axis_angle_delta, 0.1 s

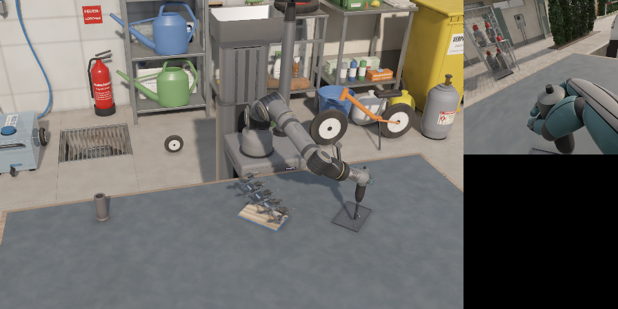R 561 216 939, -53 65 -54, 80 60 -7, 1, tips 13 30 103, 18 43 104, 4 42 104. Base. Camera 1742 -602 1843, -82 24 -52, 27 96 1

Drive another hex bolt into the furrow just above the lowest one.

position: 0.4 -0.2 -0.1; rotation: -0.76 -0.65 -0.01 0.2; gripper: 0.0; thumb: 0.1 0.1 0.0; index: 0.0 -0.2 -0.1; middle: 0.0 0.0 0.0
base: 0.0 0.0 0.0
